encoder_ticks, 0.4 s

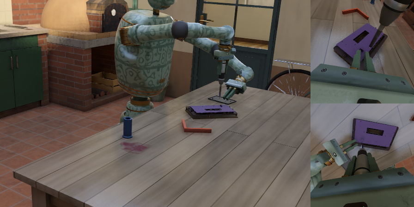R joints 112 6 -102 74 -106 100 -123, 531 8 227, 0 0 -100, -38 -93 0, 31. L joints 76 22 -85 54 -67 78 -116, 561 37 81, -21 -81 -54, -97 25 -1, 12. Torso joints 280. Base. Camera 1324 -1947 692, -50 81 -30, 84 54 5
3327,2111,887,2887,846,3189,652,31,2917,2300,1078,2661,1290,2932,723,12,280,0,0,2048

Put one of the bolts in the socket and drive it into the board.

3296,2110,878,2882,833,3162,684,21,2920,2236,1058,2561,1274,2968,675,12,280,0,0,2048
